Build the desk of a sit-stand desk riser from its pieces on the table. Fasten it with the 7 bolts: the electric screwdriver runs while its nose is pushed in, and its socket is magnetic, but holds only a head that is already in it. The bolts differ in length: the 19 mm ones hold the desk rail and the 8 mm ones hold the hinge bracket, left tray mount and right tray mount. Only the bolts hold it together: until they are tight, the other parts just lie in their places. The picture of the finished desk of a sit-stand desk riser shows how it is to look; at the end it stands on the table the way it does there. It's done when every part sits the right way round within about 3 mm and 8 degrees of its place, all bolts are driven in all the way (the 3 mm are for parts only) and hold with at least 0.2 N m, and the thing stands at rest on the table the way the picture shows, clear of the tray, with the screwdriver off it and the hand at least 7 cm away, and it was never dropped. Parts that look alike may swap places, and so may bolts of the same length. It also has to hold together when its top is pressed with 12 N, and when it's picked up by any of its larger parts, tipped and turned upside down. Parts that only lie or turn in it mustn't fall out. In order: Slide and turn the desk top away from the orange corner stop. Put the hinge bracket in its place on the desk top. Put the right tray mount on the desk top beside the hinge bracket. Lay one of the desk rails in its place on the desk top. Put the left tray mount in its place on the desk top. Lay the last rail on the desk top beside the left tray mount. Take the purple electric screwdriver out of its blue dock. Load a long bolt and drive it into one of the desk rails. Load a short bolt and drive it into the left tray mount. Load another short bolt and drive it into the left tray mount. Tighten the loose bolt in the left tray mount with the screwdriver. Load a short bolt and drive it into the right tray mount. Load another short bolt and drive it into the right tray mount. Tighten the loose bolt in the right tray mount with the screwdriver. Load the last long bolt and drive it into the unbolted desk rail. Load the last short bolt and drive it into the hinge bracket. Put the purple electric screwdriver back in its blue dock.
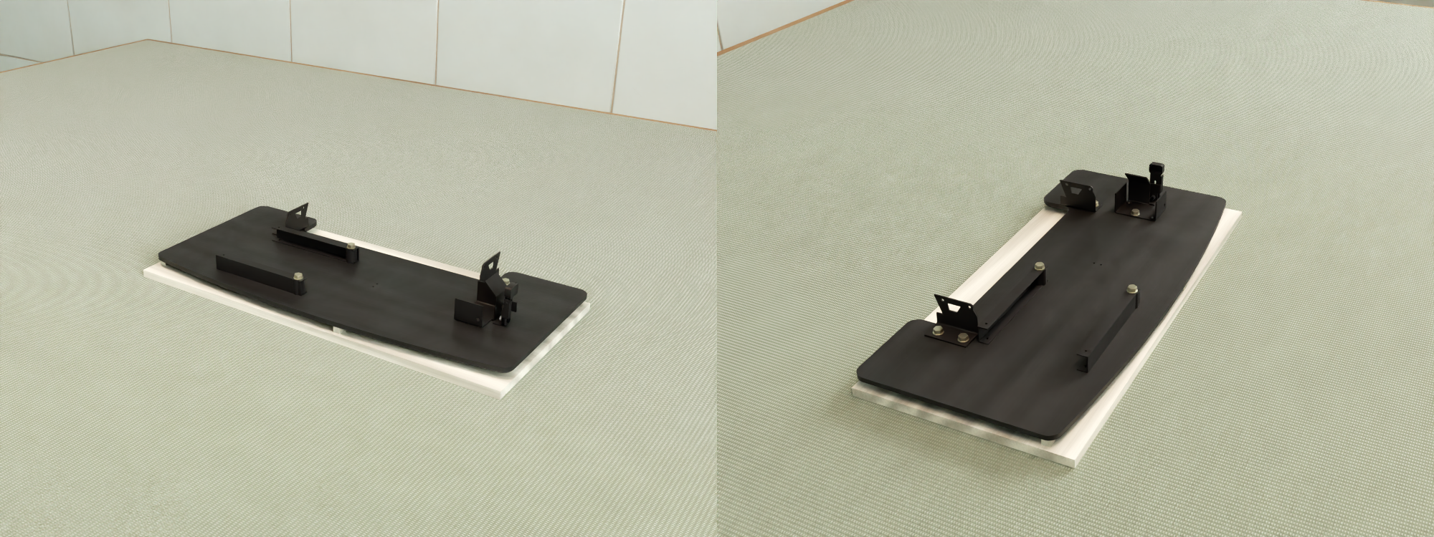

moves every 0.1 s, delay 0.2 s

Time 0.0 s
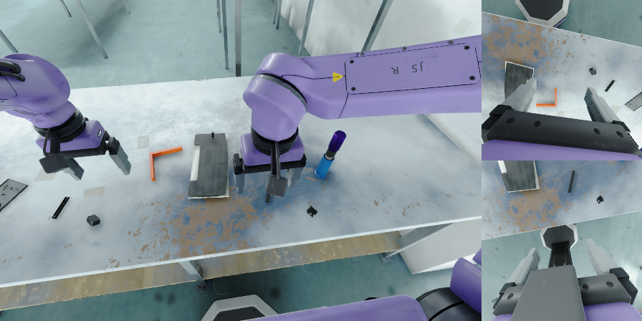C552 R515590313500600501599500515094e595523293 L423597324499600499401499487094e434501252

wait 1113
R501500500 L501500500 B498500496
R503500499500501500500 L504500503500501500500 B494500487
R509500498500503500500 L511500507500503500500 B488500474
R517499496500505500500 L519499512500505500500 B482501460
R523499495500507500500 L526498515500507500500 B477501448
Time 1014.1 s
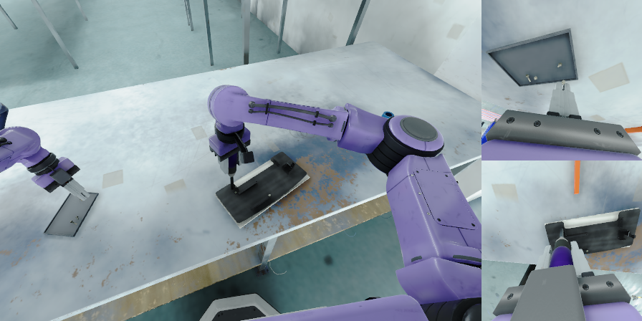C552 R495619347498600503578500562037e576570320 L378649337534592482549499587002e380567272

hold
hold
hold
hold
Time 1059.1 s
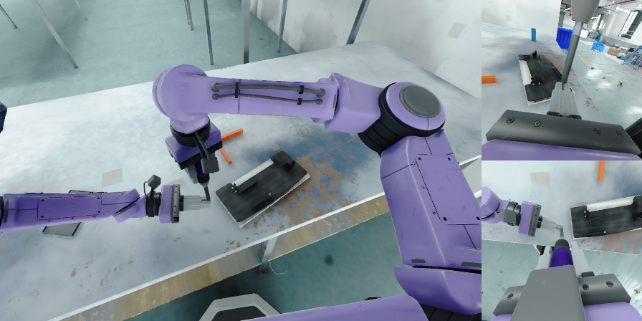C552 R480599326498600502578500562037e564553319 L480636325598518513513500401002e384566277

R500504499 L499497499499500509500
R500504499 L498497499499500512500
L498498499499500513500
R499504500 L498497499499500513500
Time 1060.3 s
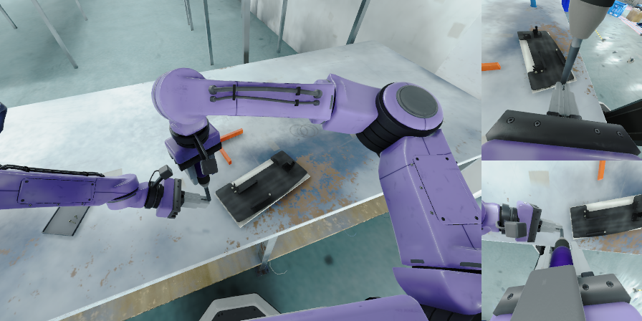C552 R480600326500600502578499562037e563553319 L478636324585552511513500401002e390547278

R499502499500500503500 L504500499501501488500
R500499500500500500500 L500500500500500501500
hold
hold
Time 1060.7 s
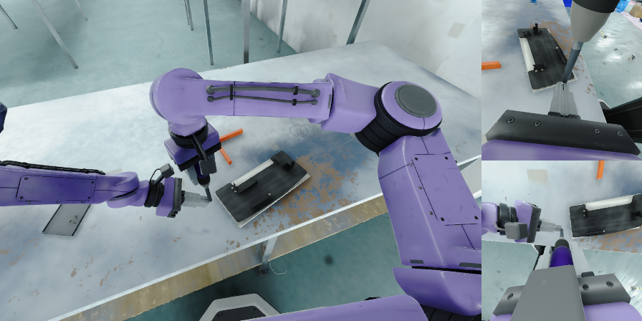C552 R480600325502600502578498562037e562553319 L478636325585552511513500401000e391545279

hold
hold
L499500500500500499500
hold
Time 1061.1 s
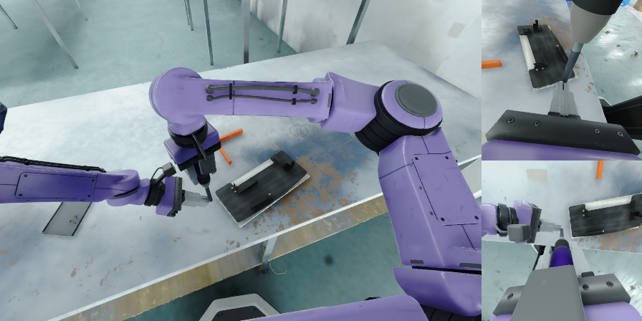C552 R480600326502600502578497562037e561552319 L477635325581557511514501401000e393542279

hold
R500499499
hold
hold
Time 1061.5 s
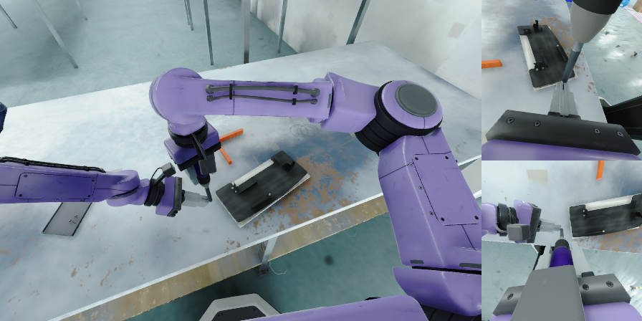C552 R480600326502600502578497562037e562552319 L478636325582556511513500401000e393542279

hold
hold
hold
hold
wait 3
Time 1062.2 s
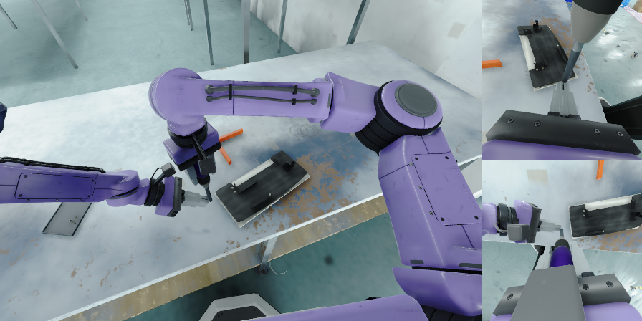C552 R480600326502600502578497562037e562552319 L477636325582556511514500401000e393542279

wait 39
R501495500500500501500
R502490499500500502500
R503485499500500503500
R503484499500500503500
R502486500
hold
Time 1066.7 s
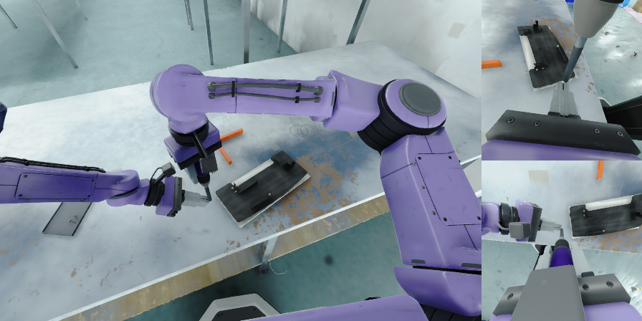C552 R480598325500600502578498562037e563551319 L478635325582556511513500401000e393542279

hold
hold
hold
hold
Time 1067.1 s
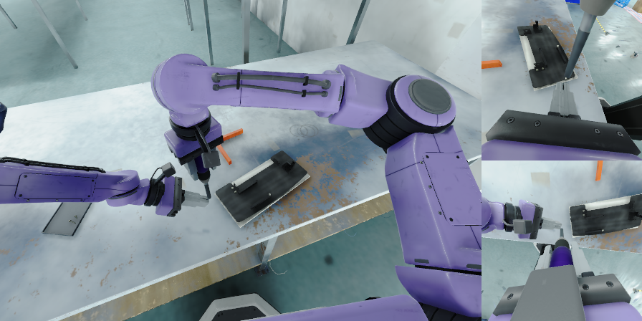C552 R481595325499600502578500562037e564550318 L478635325582556511513500401000e393542279

hold
hold
hold
hold
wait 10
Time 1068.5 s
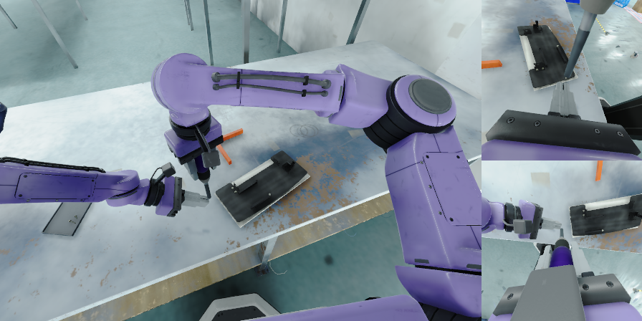C552 R481595325499600502578500562037e564550318 L478636325582556511514500401000e393542279

hold
hold
hold
hold
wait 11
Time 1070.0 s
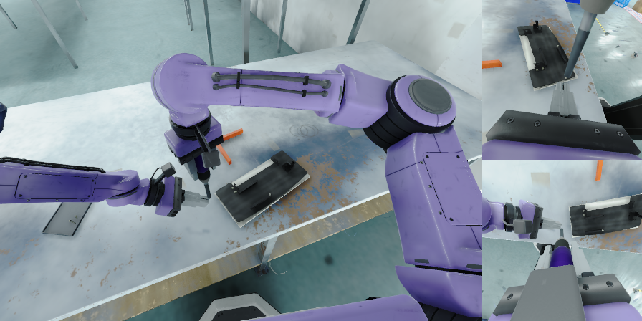C552 R481595325499600502578500562037e564550318 L478636325582556511514500401000e393542279

hold
hold
hold
hold
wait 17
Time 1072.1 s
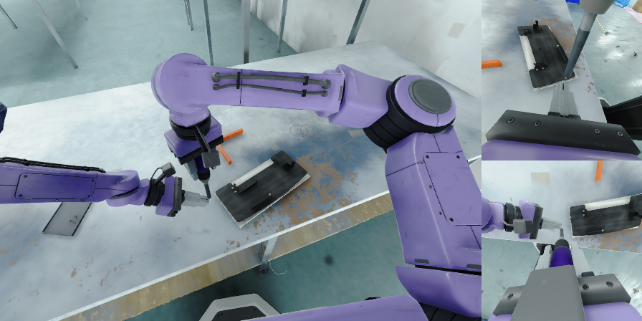C552 R481595325499600502578500562037e564550318 L478636325582556511514500401000e393542279

L500500499500500500514
L495498499
L486495498
L476494498504504502500
L467494498510510505500
L464496499516517509500
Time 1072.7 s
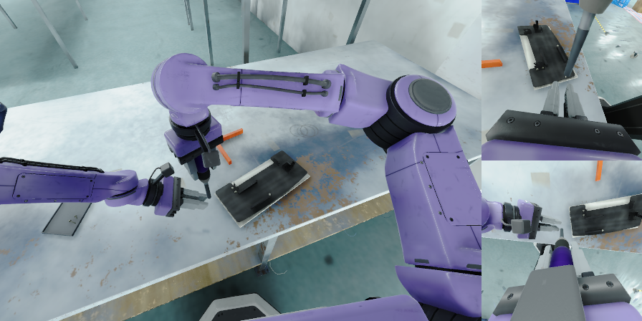C552 R481595325499600502578500562037e564550318 L477635325582556511513500401014e392542278

L463499500522523512500
R502495501 L465502501525527515500
R505489503e504499499 L466504502527529516500
R513489511 L466504503528530516500
